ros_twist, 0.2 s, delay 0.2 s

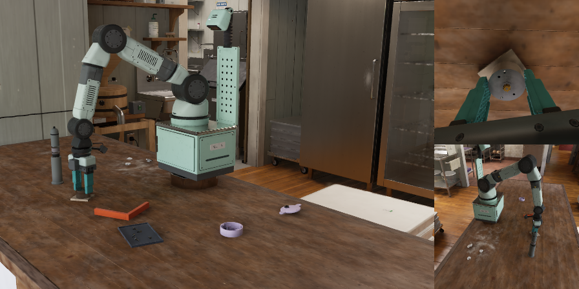R 428 -114 38, 0 0 -100, -21 98 0, 50. Camera 1214 1442 597, -66 -71 -23, -74 68 1

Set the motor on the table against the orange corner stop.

twist: {linear: {x: 0.001, y: 0.002, z: 0.022}, angular: {x: 0.00, y: 0.00, z: 0.00}}
gripper: {position: 0.040}
